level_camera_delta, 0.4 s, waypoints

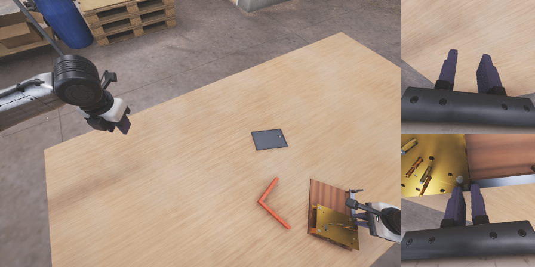R 556 615 -13, 4 100 -1, 30 0 95, 12. L -240 397 235, -1 100 0, 99 1 -16, 32. Base. Head 2 62. Camera 671, 0 88 47, 100 0 0

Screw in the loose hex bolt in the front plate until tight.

R498499513500395500500 L500500500 E499500
